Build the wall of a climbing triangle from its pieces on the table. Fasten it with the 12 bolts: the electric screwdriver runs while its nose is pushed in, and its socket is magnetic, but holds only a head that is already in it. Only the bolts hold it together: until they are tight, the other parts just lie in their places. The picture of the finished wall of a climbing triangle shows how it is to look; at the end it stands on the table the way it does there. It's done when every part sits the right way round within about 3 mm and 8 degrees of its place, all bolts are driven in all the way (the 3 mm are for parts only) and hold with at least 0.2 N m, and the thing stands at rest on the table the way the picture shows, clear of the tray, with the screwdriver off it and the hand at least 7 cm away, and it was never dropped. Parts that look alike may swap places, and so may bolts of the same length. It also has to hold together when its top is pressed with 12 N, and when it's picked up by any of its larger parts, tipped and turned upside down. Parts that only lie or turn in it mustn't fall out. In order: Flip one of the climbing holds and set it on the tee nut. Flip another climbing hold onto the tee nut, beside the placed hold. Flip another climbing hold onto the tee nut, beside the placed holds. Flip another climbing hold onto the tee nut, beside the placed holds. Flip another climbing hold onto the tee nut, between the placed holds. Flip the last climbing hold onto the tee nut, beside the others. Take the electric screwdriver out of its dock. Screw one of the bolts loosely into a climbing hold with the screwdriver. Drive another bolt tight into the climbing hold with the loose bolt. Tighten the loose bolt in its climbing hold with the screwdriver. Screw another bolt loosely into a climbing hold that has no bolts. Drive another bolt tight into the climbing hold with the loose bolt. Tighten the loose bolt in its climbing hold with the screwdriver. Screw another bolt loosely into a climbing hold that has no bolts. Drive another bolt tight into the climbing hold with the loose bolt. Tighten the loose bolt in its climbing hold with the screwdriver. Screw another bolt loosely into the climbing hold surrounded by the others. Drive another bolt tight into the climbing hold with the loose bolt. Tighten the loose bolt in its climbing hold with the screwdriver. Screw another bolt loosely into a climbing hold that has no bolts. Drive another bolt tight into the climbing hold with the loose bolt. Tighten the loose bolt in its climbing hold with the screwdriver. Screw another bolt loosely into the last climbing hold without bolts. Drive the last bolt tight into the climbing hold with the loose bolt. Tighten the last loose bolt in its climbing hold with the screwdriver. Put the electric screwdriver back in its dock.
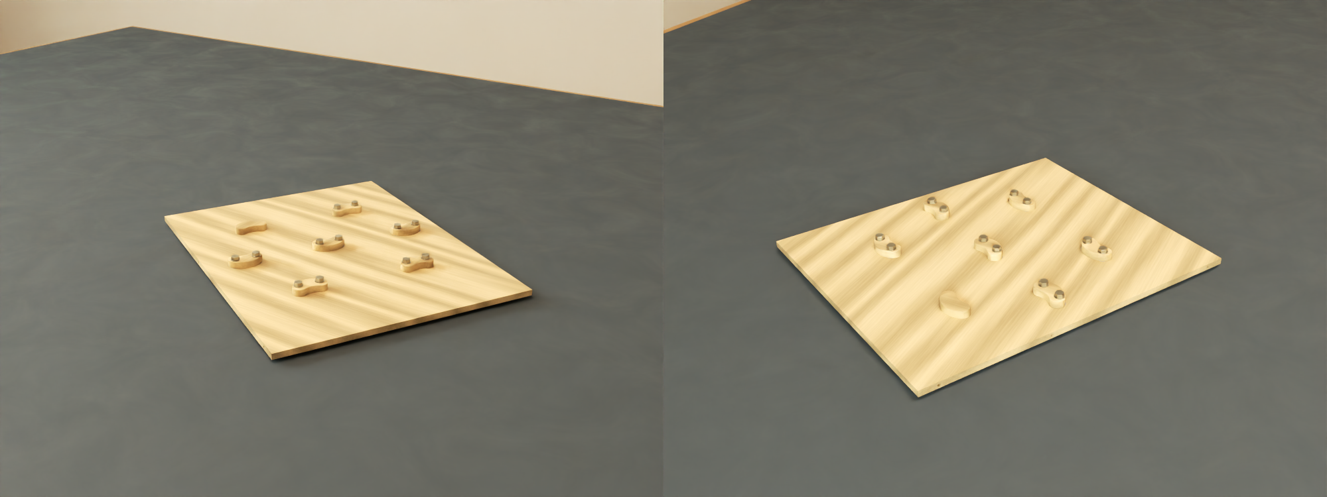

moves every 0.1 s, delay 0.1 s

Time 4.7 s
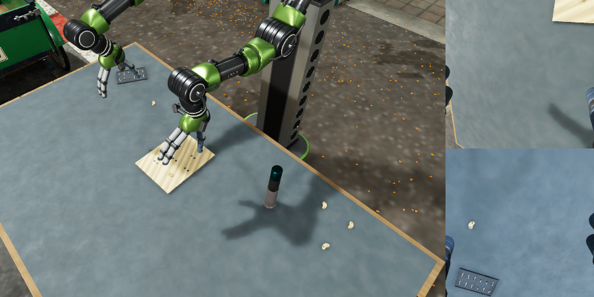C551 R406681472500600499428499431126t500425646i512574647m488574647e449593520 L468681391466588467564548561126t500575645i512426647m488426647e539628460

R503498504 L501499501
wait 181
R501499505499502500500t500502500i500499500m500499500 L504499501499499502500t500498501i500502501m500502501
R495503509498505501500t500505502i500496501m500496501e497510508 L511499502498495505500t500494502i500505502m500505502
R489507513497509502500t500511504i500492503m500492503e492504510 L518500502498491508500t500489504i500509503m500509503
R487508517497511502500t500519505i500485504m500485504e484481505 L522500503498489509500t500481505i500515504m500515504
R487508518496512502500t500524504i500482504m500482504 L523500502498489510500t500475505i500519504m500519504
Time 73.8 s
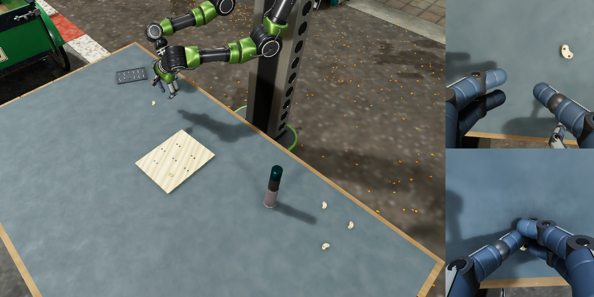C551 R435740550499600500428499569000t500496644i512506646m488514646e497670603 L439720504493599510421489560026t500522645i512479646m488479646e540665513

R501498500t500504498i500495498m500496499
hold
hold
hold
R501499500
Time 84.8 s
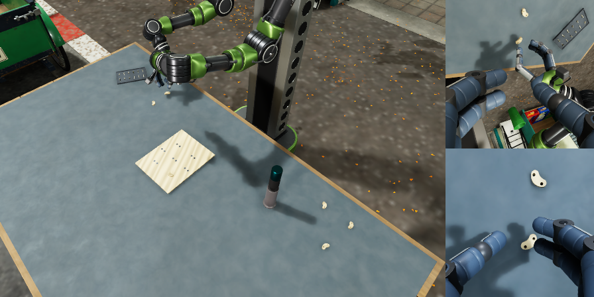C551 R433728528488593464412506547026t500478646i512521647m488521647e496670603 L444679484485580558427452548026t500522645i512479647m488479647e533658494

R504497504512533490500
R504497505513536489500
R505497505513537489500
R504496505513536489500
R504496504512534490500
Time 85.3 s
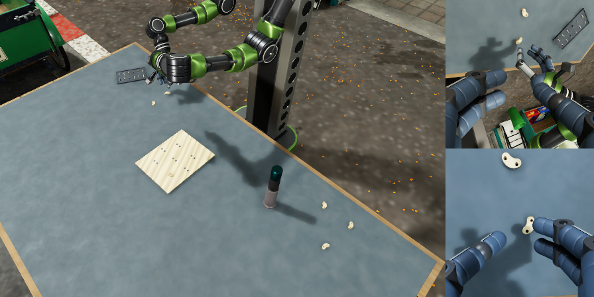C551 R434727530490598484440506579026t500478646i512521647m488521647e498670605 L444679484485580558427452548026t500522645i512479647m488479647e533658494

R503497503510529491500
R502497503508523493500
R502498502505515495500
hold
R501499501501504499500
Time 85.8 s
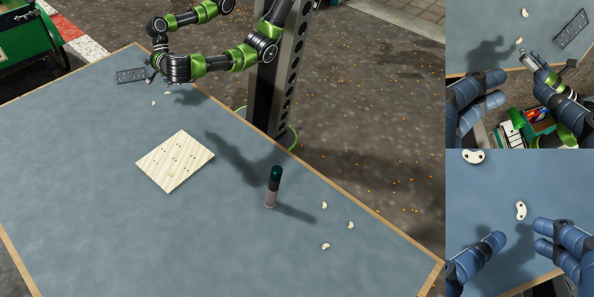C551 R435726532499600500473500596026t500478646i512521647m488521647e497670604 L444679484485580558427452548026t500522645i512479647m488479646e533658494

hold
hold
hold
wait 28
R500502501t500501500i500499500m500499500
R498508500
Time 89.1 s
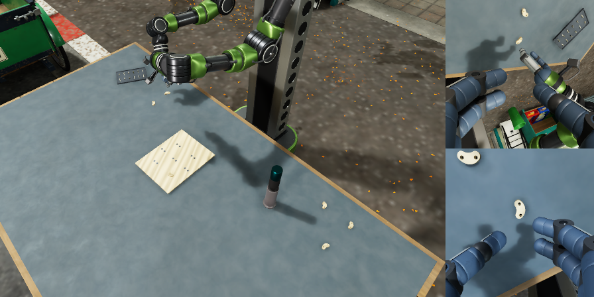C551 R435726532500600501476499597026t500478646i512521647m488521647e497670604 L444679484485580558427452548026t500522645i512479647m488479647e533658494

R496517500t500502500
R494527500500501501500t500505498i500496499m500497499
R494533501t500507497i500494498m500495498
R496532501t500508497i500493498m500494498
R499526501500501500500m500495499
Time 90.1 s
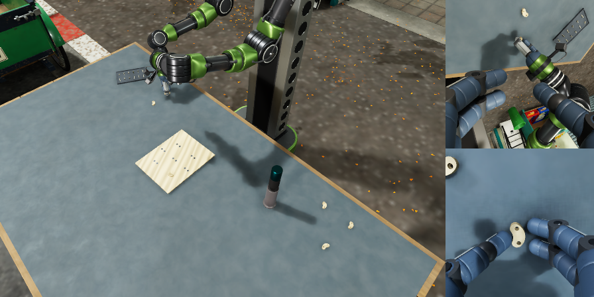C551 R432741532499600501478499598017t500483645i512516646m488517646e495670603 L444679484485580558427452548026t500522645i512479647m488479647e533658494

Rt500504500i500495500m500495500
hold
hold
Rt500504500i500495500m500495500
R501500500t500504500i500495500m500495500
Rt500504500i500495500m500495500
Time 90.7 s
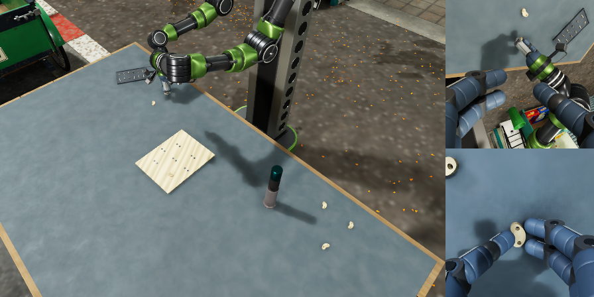C551 R432741532499600501478499598008t500487645i512513647m488511647e495670603 L444679484485580558427452548026t500522645i512479647m488479647e533658494

R501499499t500504500i500494499m500495500
Rt500499500i500494499m500500499
R501498500t500501500i500499500m500498500
R501497500t500504498i500498499m500496498
Rt500507497m500495498
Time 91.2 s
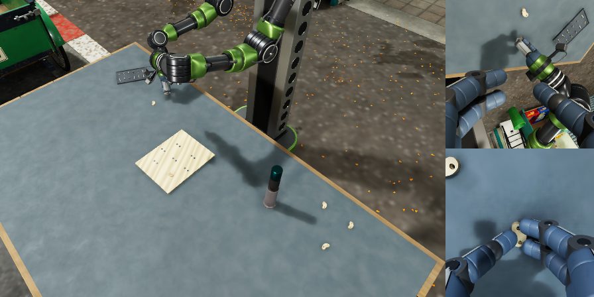C551 R432740532499600501478499598002t500489646i512508647m488509647e495670603 L444679484485580558427452548026t500522645i512479647m488479647e533658494

Rt500505498i500496498
Rt500503499m500496499
Rt500504499i500496499
Rt500505498i500496498m500495498
Ri500496498m500495498
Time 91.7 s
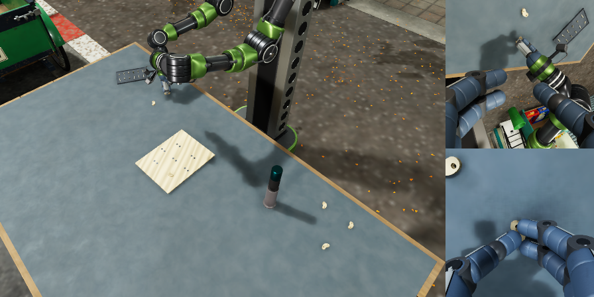C551 R432740532500600501478499598000t500493644i512506646m488506646e495670603 L444679484485580558427452548026t500522645i512479647m488479646e533658494

hold
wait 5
R501496500 L502495498502500501500
R501491500500499501500 L503488493504500501500
R500485497498496502500 L506476486508501502500
R498481492496492504500 L508465480513502503500
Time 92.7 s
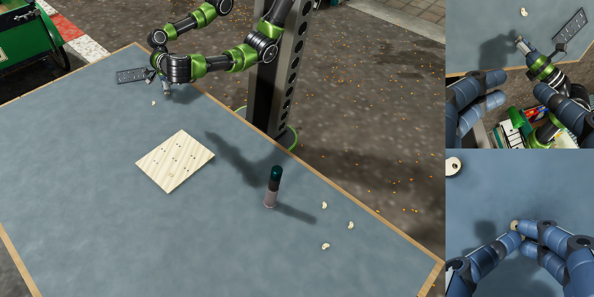C551 R432739532499600501478499597000t500493644i512506646m488506646e495670603 L444678483485579559427451547026t500522645i512479647m488479647e533658493

R496480485493486508500 L509456475516502504500
R495482478489479511500 L509451472518502504500
R494485472486474514500 L508454474517502504500
R493487468484472516500 L507462479515502503500
R493487466483472517500 L505474486510501502500
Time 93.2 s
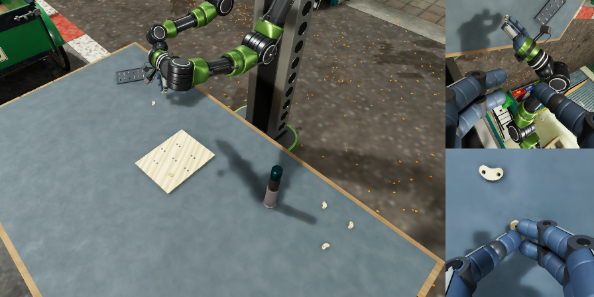C551 R431732526490599490459505591000t500493644i512506646m488506646e495670603 L446662474483565574430439538026t500522645i512479647m488479647e530653484

R494486466482473518500 L503484493506501501500
R495484466482474518500
R497483466481475518500
R498481466481476518500 L501499500
R500479466481477518500
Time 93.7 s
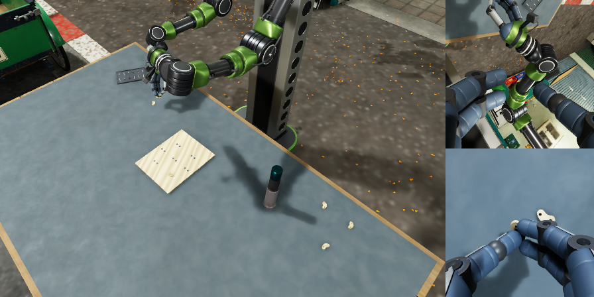C551 R428727512475589462428509569000t500493644i512506646m488506646e493670601 L447656471483558580432435533026t500522645i512479647m488479647e529651481

R501477467481478518500
R502476468481480518500
R503475470480481518500 L501499501
R505474471480482517500
R506472473479482518500
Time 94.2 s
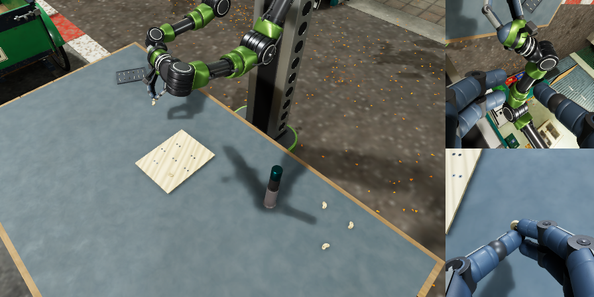C551 R428718498471570434410503543000t500493644i512506646m488506646e492670600 L447656471483558580432435533026t500522645i512479647m488479647e529650480

R507471474479483518500
R508470476479484518500
R508469479479485518500
R509467482479486518500
R509465484478487518500
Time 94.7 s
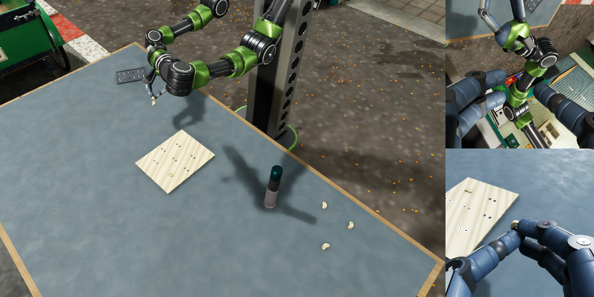C551 R430707487474542413403489523000t500493644i512506646m488506646e490670598 L447656471483558580432435533026t500522645i512479647m488479646e529650480

R511465486478488518500
R512466487478489518500
R513466489478489518500
R513465490477490518500
R512464493477491518500
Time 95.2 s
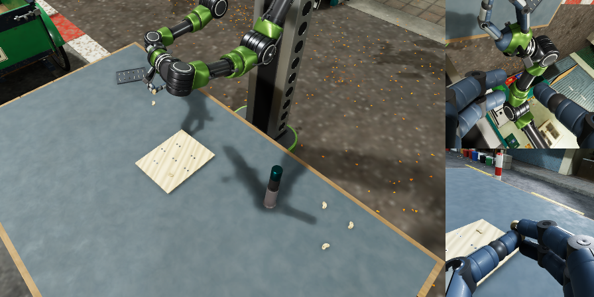C551 R434693481483510402406470513000t500493644i512506646m488506646e489670597 L447656471483558580432435533026t500522645i512479647m488479647e529650480

R512464496476492519500
R513465498476492519500
R513466500476493519500
R513467501476494519500
R513467503476495519500
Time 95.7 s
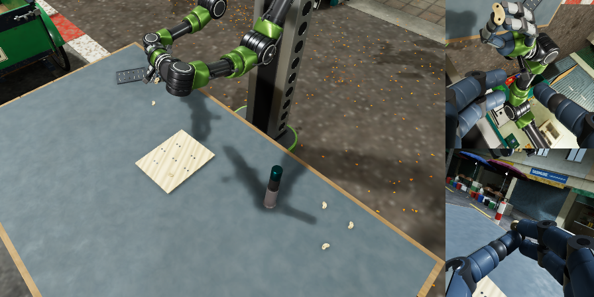C551 R439679479496477403414451515000t500493644i512506646m488506646e487670595 L447656471483558580432435533026t500522645i512479647m488479647e529650480

R513469505476496518500
R513471507476496518500
R512475508479497516500
R509479508483498513500
R506485506488499509500
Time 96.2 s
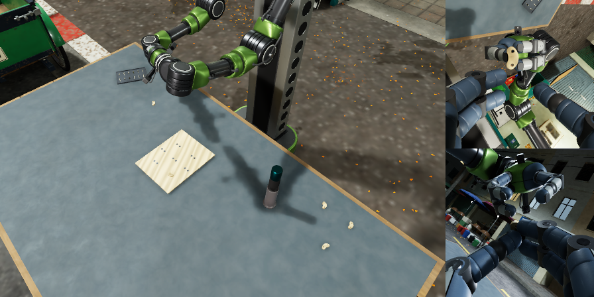C551 R444667481511449415427438528000t500493644i512506646m488506646e485670594 L447656471483558580432435533026t500522645i512479647m488479647e529650481

hold
hold
hold
R501499501
hold
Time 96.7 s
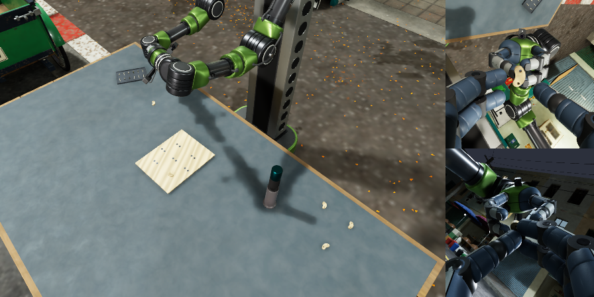C551 R446663482516442420432435534000t500493644i512506646m488506646e485669593 L447656471483558580432435533026t500522645i512479647m488479647e529650481

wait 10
L501500502t500499500i500501500m500501500
L501502505500501502500t500495499i500503499m500503499
L501505510499502503500t500493498i500505499m500505499
L500508514499502504500t500492497i500506498m500506498
L500509515499502504500t500494498i500506499m500506499
L499509513t500504502i500499501m500499501
L500507510
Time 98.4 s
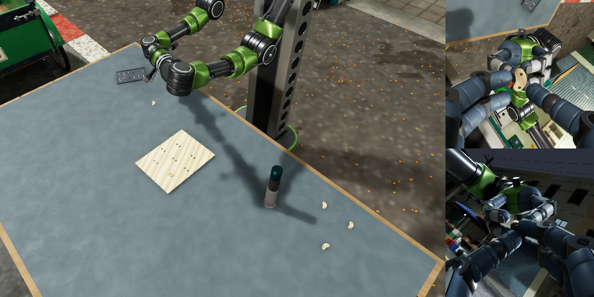C551 R446663482516442420432435534000t500493644i512506646m488506646e485669593 L447658474483558580435433535012t500514643i512485645m488485645e530652483

L500504506500501501500t500505502
L501502504
hold
hold
Lt500495500i500505500m500505500
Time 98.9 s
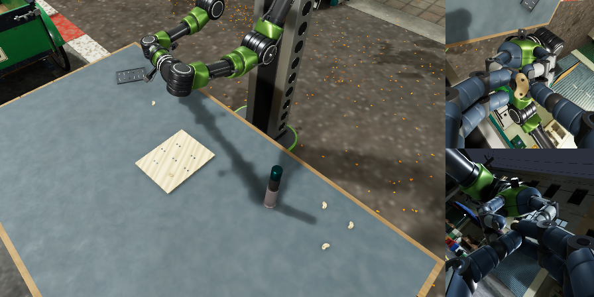C551 R446663482516442420432435534000t500493644i512506646m488506646e485669593 L447660476483557580436432535019t500519645i512483646m488483646e530653484

hold
hold
Lt500501500i500505500m500505500
Lt500501500i500505500m500505500
Li500505500m500505500
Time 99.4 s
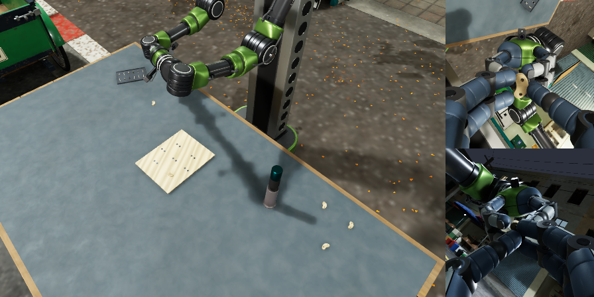C551 R446663482516442420432435534000t500493644i512506645m488506646e485669593 L447660476483557580436432535011t500516646i512488647m488488647e530653484

Li500500499m500505500
Lt500497499i500502499m500501499
Lt500493497i500504498m500503498
Lt500493498
hold
Lt500498500i500504499m500503499
Lt500498499
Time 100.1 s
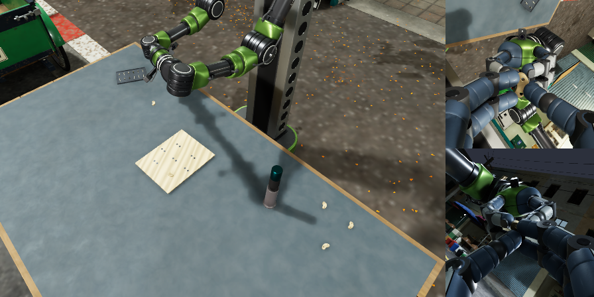C551 R446663483516442420432435534000t500493644i512506645m488506646e485669593 L447660476483557580436432535003t500512644i512491646m488492646e530653484

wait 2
Lt500499500
Lt500498500i500503499m500502499
Lm500503499
Lt500497499i500504499m500504499
Lt500497499
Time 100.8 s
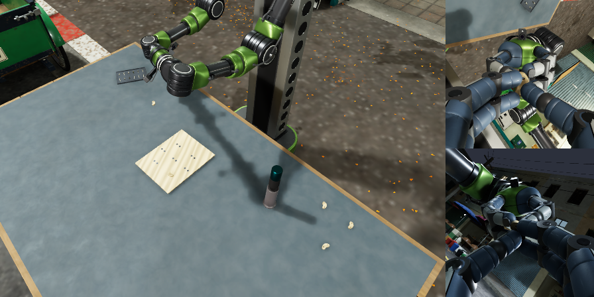C551 R446663483516442420432435534000t500493644i512506645m488506646e485669593 L447660476483557580436432535000t500510644i512494645m488494645e530653484

hold
hold
hold
Rt500505498
hold
hold
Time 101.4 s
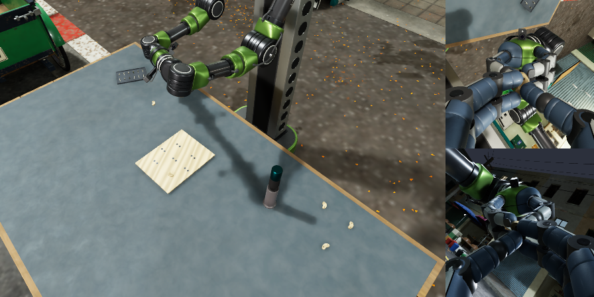C551 R446663483516442420432435534000t500494644i512506645m488506646e485669593 L447660476483557580436432535000t500509643i512494645m488495645e530653484

hold
Rt500501499i500499499m500499499
Rt500493501i500506501m500507500
Rt500487501i500512501m500512500
Rt500486502i500513501m500513501
Rt500490501i500509501
Rt500496501
Rt500499500i500501500
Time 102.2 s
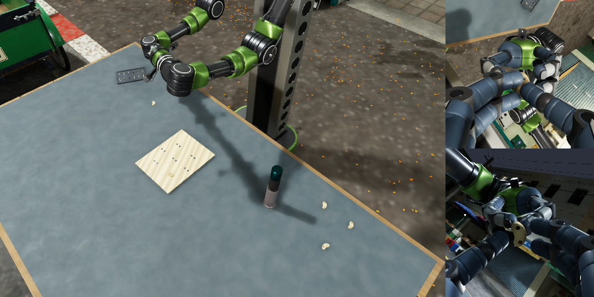C551 R446663482516442420432435534022t500480645i512519647m488518646e485669593 L447660477483557580436432535000t500509643i512494645m488495645e530653484

R501500502t500498500i500502500m500503500 L501499500
R500503506m500502500 L501498498499500500500
R498507512 L501496496498500501500
R492507513502501498500 L502495494496499503500
R486505511504502495500 L503495494493498506500
R477502509506504492500 L503498495490498509500
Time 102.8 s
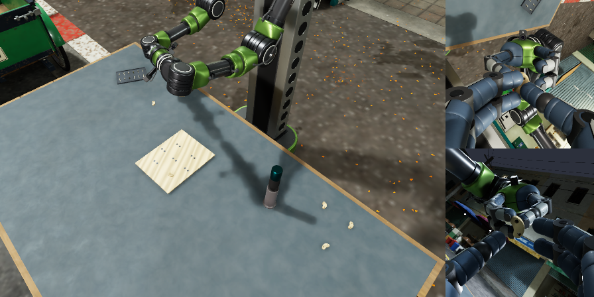C551 R444665485515442420431436533026t500478645i512521647m488521647e486670594 L447659475482559579437432537000t500509643i512494645m488495645e530653484

R469501508508506489500 L503500496487497511500
R468501508509506489500 L503502498486497512500
R471501507508506490500 L503503499485497512500
R481500505506504493500 L503503500485498513500
R490500503 L503503501485498513500
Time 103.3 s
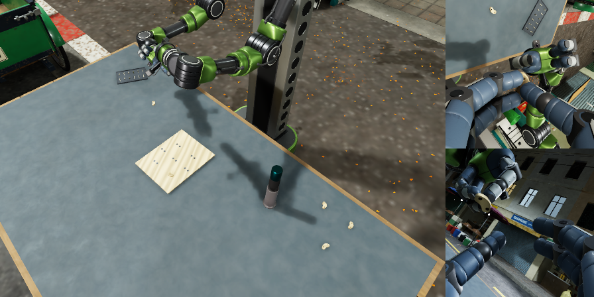C551 R433666488502450414425442532026t500478645i512521647m488521647e485670595 L448660473470568567446430546000t500509643i512494645m488495645e534655486

L503504500485498512500
L503504500485498512500
L502504500485498511500
L502505500485498511500
L503505500485498511500
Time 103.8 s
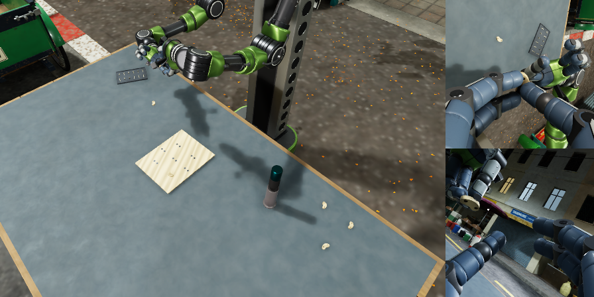C551 R431666488500451413424443532026t500478645i512521647m488521647e485670595 L448662472456574551456433559000t500509643i512494645m488495645e539659490

L503506500484498511500
L503505499484498511500
L503506499484499511500
L503506499485499511500
L503506500484499510500
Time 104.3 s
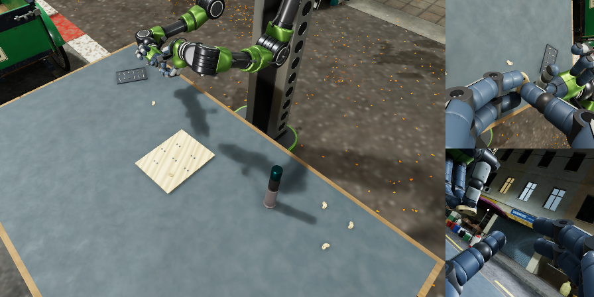C551 R431666488500451413424443532026t500478645i512521647m488521647e485670595 L448664471444575534464440572000t500509643i512494645m488495645e544663496

L503506500484499510500
L502506500484500510500
L502506499483500510500
L502506499483500509500
L502507499482501509500
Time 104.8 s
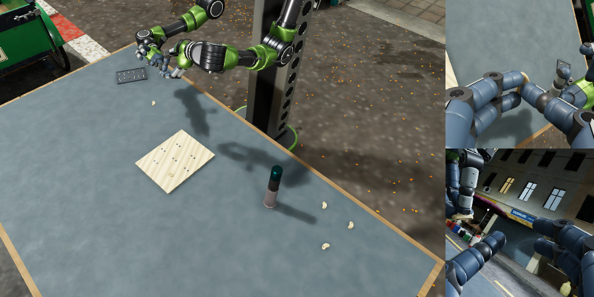C551 R431666488500451413424443532026t500478645i512521647m488521647e485670595 L449667470434573518471452583000t500509643i512494645m488495645e549666501

L502507500482501509500
L502508500482502509500
L502508499481502509500
L502508498480502509500
L503509498480502508500
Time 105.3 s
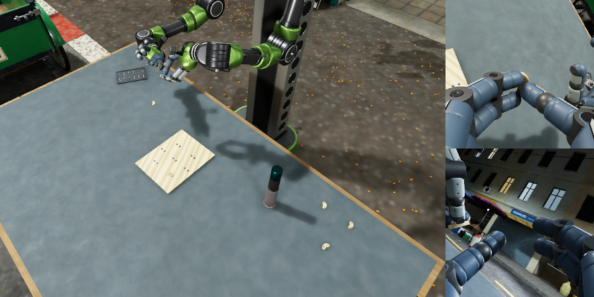C551 R431666488500451413424443532026t500478645i512521647m488521647e485670595 L449669469425566503477471593000t500509643i512494645m488495645e554668507

L503509498479503508500
L503509498478504508500
L502509498477505508500
L502510498477505507500
L502510498476506507500
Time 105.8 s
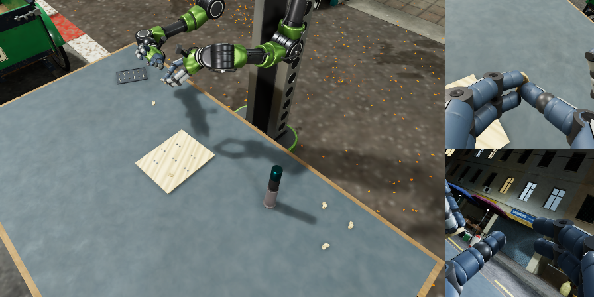C551 R431666488500451413424443532026t500478645i512521647m488521647e485670595 L449673468418556489484496599000t500509643i512494645m488495645e559669512

L502511498475506507500
L503512497474507506500
L503512497474508506500
L503513496473509505500
L503513496472510505500
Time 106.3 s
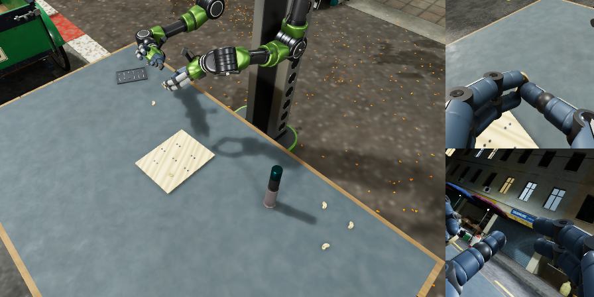C551 R431666488500451413424443532026t500478645i512521647m488521647e485670595 L449677466412543480491528596000t500509643i512494645m488495645e563670516

L503513495471511504500
L503513495470512504500
L503513495470513503500
L503513495469514503500
L503513495469515502500
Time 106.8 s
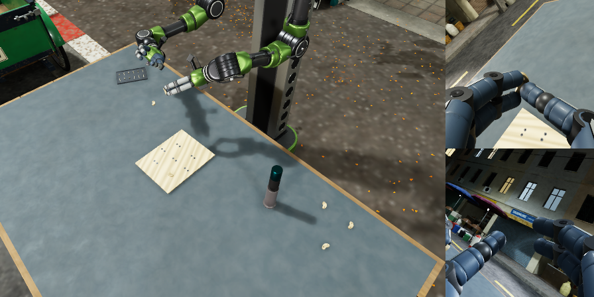C551 R431666488500451413424443532026t500478645i512521647m488521647e485670595 L450682464406529480502562578000t500509643i512494645m488495645e566670518

L503514495468515501500
L503514494468516500500
L503514494468517500500
L502513494468518499500
L502512494469519498500
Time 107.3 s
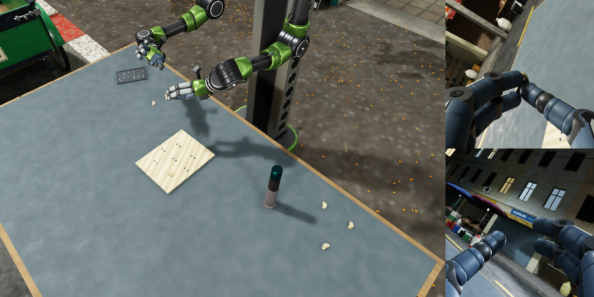C551 R431666488500451413424443532026t500478645i512521647m488521647e485670595 L451687462403520490514589544000t500509643i512494645m488495645e566670518

L502512494469519497500
L502512494470520497500
L502512494470520497500
L502512495471520496500
L502510495472520495500
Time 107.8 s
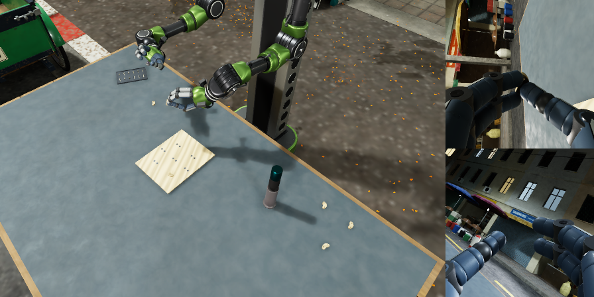C551 R431666488500451413424443532026t500478645i512521647m488521647e485670595 L451692460403522508523597500000t500509643i512494645m488495645e564670516

L502510495473520495500
L502509495474520494500
L502509495474520494500
L501508495475520494500
L501508496476520493500
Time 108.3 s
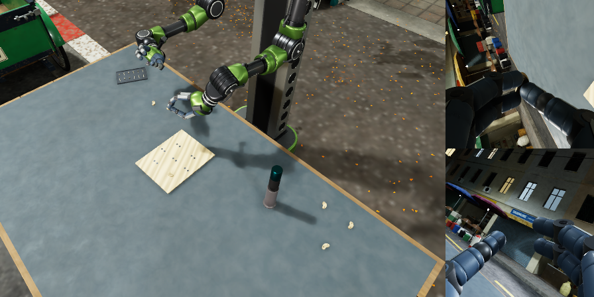C551 R431666488500451413424443532026t500478645i512521647m488521647e485670595 L452697458409534523523588459000t500509643i512494645m488495645e561669513

L501508496476520493500
L500507496477520493500
L500508497478520492500
L500507497478520492500
L500507496479520492500
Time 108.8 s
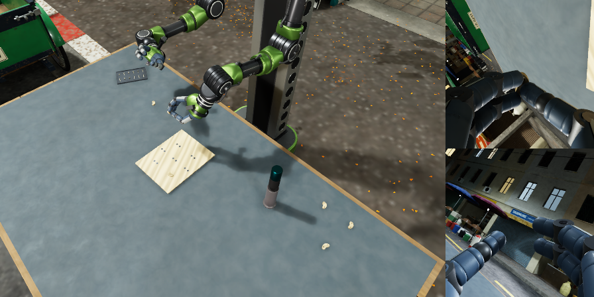C551 R431666488500451413424443532026t500478645i512521647m488521647e485670595 L452701457421551534515569429000t500509643i512494645m488495645e557668509

L501507496479520492500
L501507497480520492500
L501506497481520491500
L501506497481519491500
L500506497482519491500
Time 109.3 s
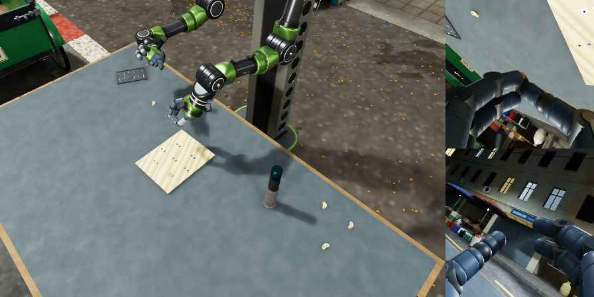C551 R431666488500451413424443532026t500478645i512521647m488521647e485670595 L453704455437569537499546411000t500509643i512494645m488495645e553667507

L500506498482519491500
L500506498482519491500
L500505498483519491500
L500505498483519490500
L500505498484518490500
